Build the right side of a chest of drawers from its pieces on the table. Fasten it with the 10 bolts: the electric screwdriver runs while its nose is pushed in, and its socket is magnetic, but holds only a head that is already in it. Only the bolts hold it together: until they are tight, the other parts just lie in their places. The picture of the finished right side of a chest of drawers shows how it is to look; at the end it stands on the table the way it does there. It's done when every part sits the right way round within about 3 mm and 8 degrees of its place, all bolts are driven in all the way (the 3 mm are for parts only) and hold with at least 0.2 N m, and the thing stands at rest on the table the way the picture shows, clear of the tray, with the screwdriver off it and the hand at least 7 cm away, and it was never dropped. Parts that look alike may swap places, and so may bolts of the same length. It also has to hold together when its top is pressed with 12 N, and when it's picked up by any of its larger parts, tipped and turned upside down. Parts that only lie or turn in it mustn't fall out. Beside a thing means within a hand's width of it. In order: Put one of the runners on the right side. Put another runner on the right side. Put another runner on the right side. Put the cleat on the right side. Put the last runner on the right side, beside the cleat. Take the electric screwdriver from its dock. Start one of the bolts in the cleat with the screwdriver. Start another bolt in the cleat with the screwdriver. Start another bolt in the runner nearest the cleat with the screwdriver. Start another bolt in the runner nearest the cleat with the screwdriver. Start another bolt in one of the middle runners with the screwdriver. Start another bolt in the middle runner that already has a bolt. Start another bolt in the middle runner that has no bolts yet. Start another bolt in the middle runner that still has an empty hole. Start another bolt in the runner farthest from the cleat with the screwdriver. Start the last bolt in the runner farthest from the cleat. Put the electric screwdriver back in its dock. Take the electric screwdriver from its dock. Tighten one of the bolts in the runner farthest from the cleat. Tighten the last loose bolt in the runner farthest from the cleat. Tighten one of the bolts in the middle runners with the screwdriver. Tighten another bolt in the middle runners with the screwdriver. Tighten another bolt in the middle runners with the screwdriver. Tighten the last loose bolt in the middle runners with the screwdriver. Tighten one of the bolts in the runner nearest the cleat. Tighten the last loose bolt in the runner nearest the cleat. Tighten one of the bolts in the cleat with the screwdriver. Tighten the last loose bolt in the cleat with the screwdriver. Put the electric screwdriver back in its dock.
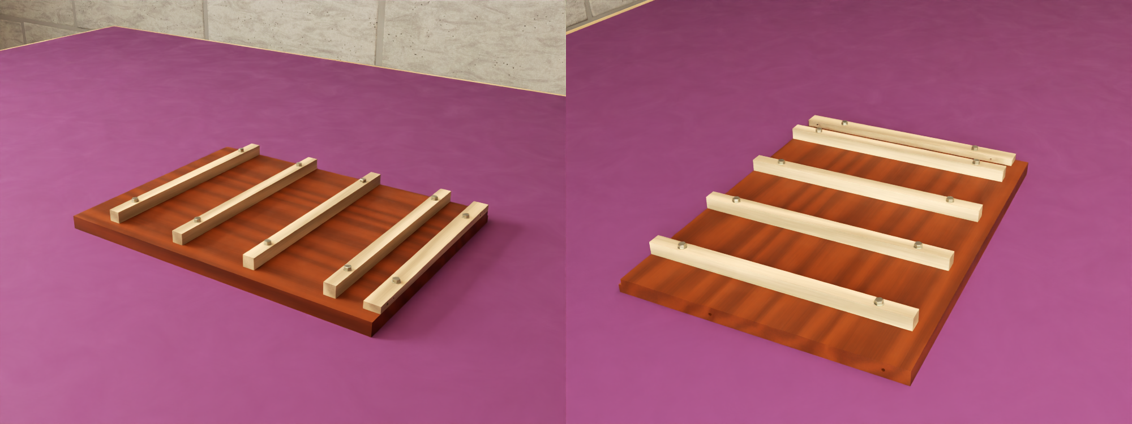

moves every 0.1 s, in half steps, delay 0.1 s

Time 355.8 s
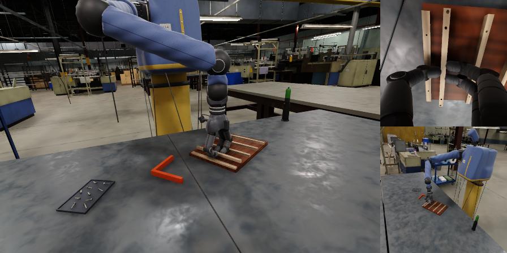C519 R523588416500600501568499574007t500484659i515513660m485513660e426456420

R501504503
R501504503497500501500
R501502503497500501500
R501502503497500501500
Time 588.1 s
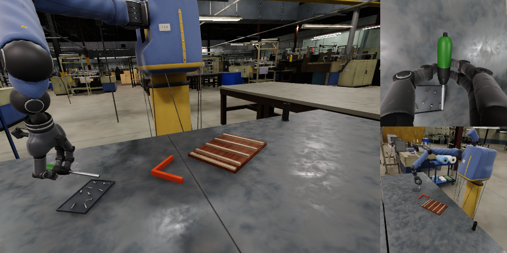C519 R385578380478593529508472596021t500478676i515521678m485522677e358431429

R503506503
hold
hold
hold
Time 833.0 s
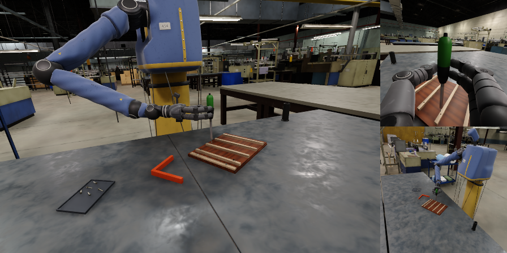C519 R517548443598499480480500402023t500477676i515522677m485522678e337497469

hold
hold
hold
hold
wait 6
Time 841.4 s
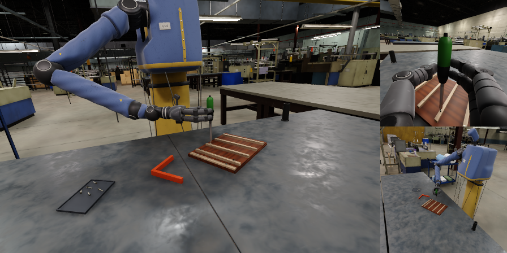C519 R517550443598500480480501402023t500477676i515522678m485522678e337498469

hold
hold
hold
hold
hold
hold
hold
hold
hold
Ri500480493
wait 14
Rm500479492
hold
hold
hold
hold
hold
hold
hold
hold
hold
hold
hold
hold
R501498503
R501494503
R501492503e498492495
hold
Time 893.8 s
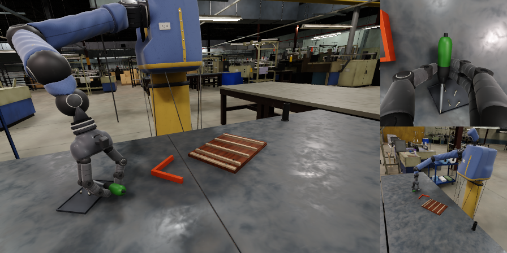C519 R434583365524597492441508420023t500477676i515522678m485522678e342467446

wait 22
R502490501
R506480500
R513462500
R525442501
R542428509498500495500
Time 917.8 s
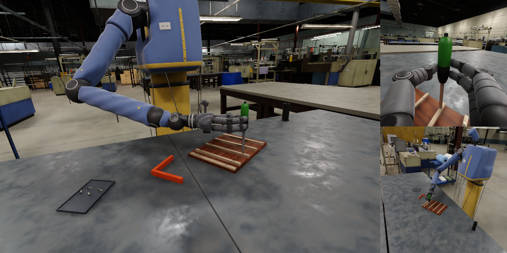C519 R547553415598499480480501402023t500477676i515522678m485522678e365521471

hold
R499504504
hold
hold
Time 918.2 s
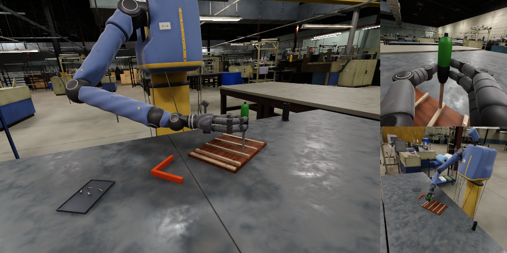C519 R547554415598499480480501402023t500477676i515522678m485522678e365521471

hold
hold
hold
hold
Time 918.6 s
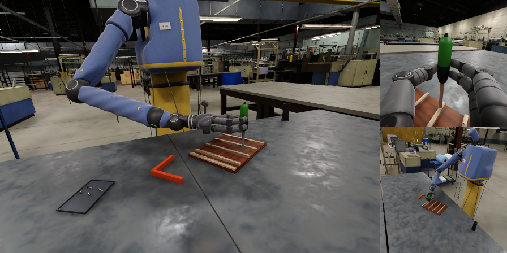C519 R547554415598499480480501402023t500477676i515522678m485522678e364521471

hold
hold
hold
hold
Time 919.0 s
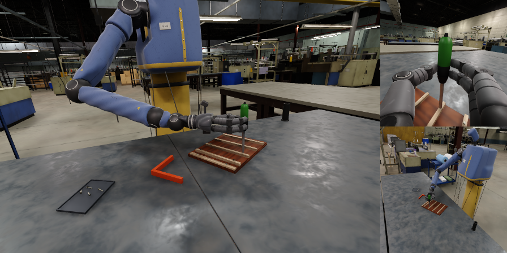C519 R547554415598499480480501402023t500477676i515522678m485522678e364521471

hold
hold
hold
hold
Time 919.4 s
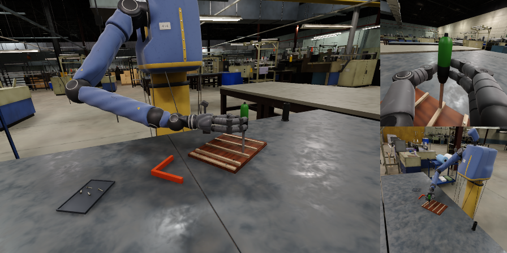C519 R547554415598499480480501402023t500477676i515522678m485522678e364521471

hold
hold
hold
hold
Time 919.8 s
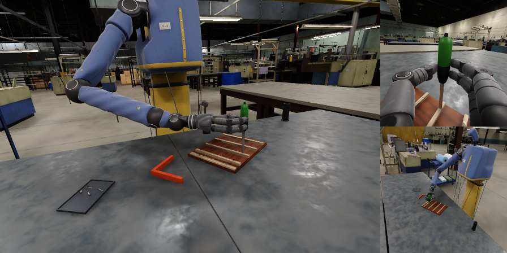C519 R547554415598499480480501402023t500477676i515522678m485522678e364521471

hold
hold
hold
hold
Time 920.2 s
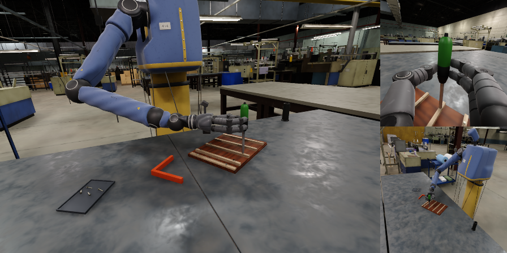C519 R547554415598499480480501402023t500477676i515522678m485522678e364521471

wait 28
R503496503
R503488503
R501486503
R499484502
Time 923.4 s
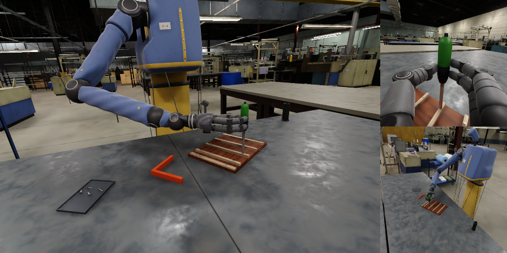C519 R547553415598500480480501402023t500477676i515522678m485522678e364520471

R501486503
hold
hold
hold
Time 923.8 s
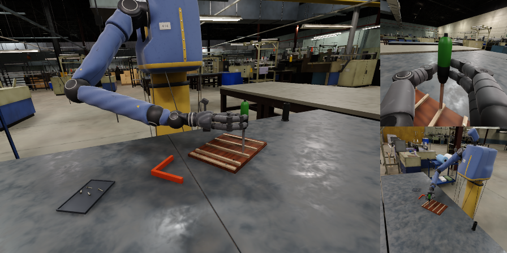C519 R547552415598499480480501402023t500477676i515522678m485522678e364520471

hold
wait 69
R501492503e498494495
R501488503
R499480502
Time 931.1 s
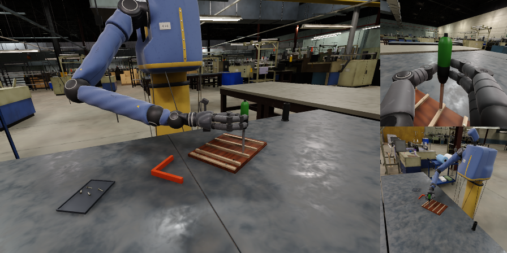C519 R547551415598499480480501402023t500477676i515522678m485522678e364520471

R497474503
R479460499497500501500
R457454495494502504500e451464493
R428460493485502512500
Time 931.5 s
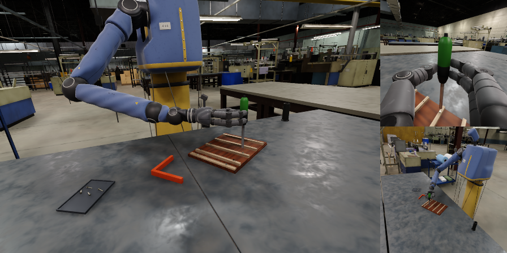C519 R544545415598500480480499402023t500477676i515522678m485522678e358515470

R407472492476504519500
R396480488463504531500e405418493
R396486488455502541500
R404496484449500547500
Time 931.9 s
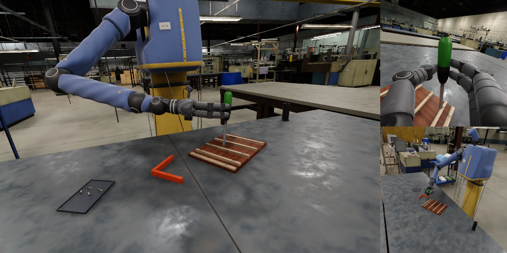C519 R527541413597510476479481404023t500477676i515522678m485522678e344504469

R409506486445496552500e431408490
R412508490446492555500
R412506490450490556500
R412506491452486557500
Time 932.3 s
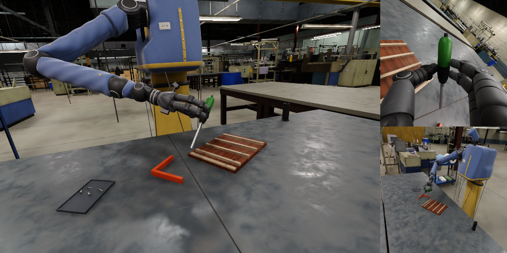C519 R504542409588536469498437422023t500477676i515522678m485522678e326482467

R412506491454482558500e460420492
R410504489455478558500
R410504489459474560500
R410506491462470563500
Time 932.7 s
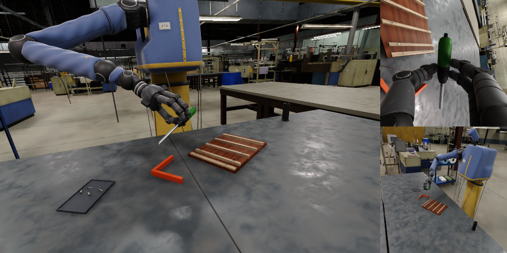C519 R487544407575555464531422445023t500477676i515522678m485522678e320470467

R412510490465468562500
R410510489469466563500
R412510490473464563500e500454481
R416510486477462564500
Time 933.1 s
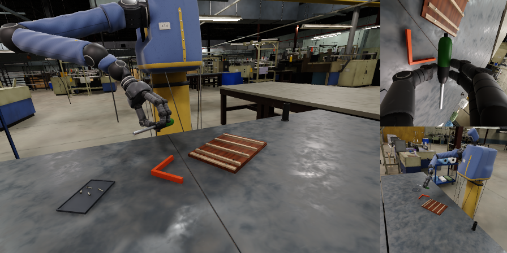C519 R467547404556574461572434477023t500477676i515522678m485522678e316459466

R416512485479460563500
R416514486486456563500
R416514486489456564500
R417514487492454563500e531476460
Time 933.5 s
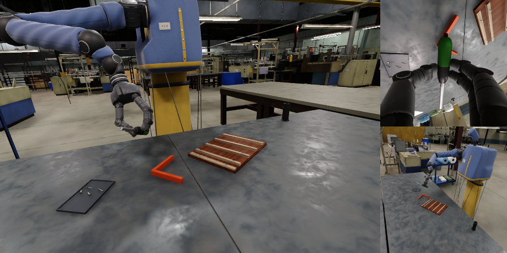C519 R446551401529588462596475515023t500477676i515522678m485522678e318451460

R416514486497452563500
R416516486501452562500
R418520485505452562500
R421524484510452561500
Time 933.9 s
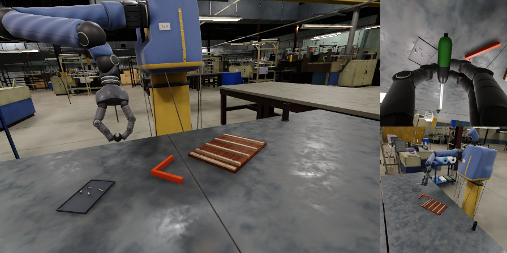C519 R428556398503594465586515548023t500477676i515522678m485522678e324448453

R418526485514452560500e555494454
R415528488518454557500e554474451
R410528489519458554500e552452451
R410532489519466543500e542444460
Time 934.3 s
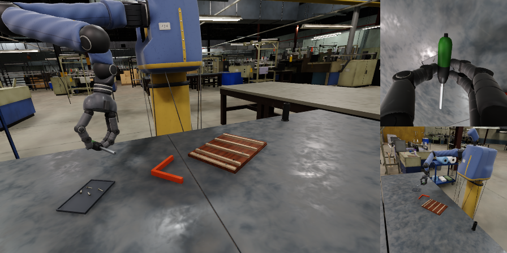C519 R409562395476593471553538576023t500477676i515522678m485522678e333443445

R416536486514476531500e532446469
R428542487510486520500e516474485
R448544490505492510500
R470542494
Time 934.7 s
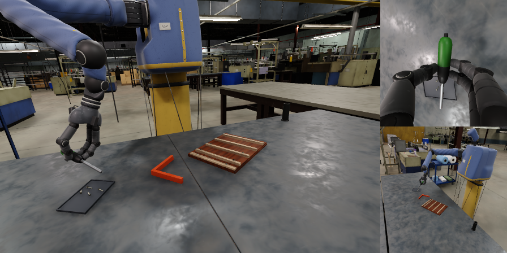C519 R392571391463589474532538586023t500477676i515522678m485522678e337436441

R486542497
R501528496
R504518499
hold
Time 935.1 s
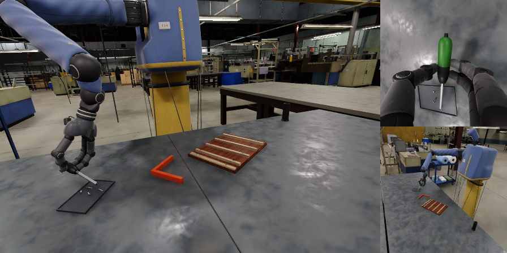C519 R389579390462589474531538587023t500477676i515522678m485522678e338440441

R503498503
hold
hold
hold
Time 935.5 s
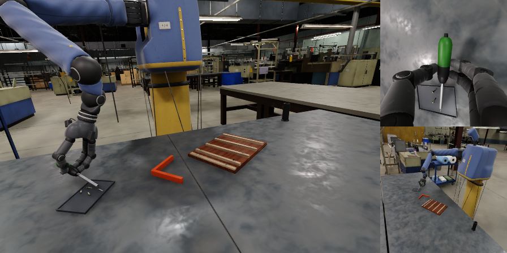C519 R389580390463589474532538587023t500477676i515522678m485522678e338440441

hold
hold
hold
hold
hold
Ri500480493
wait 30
R499498502e506500494
R500504500
R501504498
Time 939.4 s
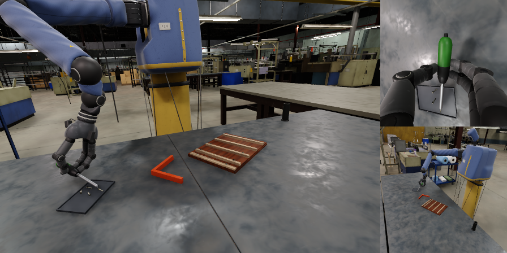C519 R389581390462589474531538587023t500477676i515522678m485522678e338440440

R502502501
R503502503
R503500503
hold
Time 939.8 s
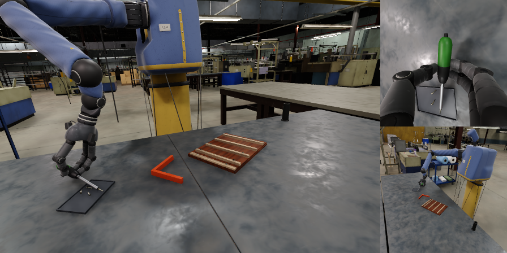C519 R389582389463589474532538587023t500477676i515522678m485522678e339441440

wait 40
R504496501
R506496500
R509496499
R508494496m500480492
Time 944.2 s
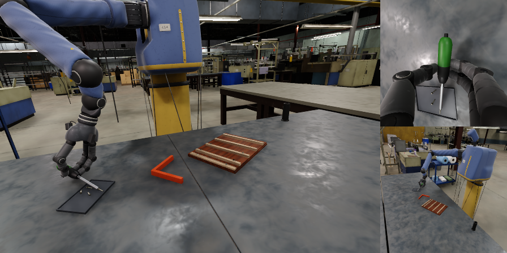C519 R390583389463589474532538587023t500477676i515522678m485522678e340441440

R508494496499498502500
R506496496
R505496498
R502496501500500500500
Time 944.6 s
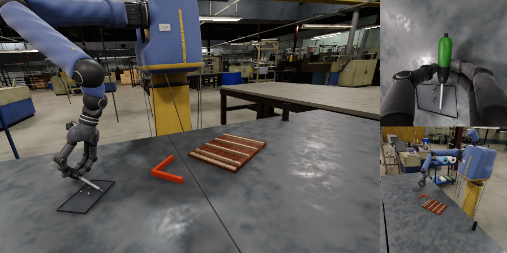C519 R391583388462589474531539587023t500477676i515522678m485522678e341441439

hold
hold
R501494503
hold
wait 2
